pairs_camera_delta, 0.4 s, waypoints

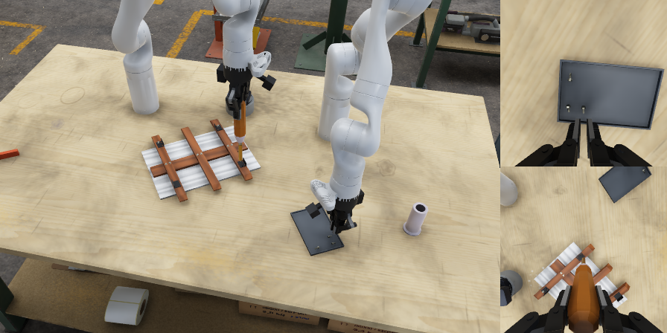R -29 -158 1227, 0 70 71, -32 67 -66, 30. L 227 154 1205, 0 71 71, -39 -65 65, 8. Camera 1014, 0 -70 -71

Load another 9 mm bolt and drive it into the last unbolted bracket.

R: position x=+0 y=-1 z=-1 grip=-30 | L: position x=+0 y=+0 z=+0 grip=+1
